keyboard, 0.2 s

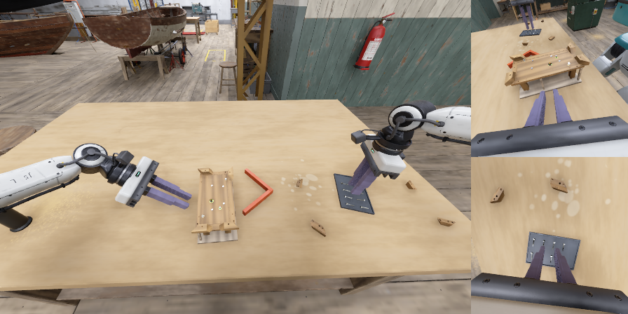R 393 449 336, 0 100 -1, 24 1 97, 25. L -154 448 284, 77 64 -4, -6 0 -100, 20. Base. Camera 1251, 0 68 73, 100 0 0

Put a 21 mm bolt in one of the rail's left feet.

R> d14 f3 w4
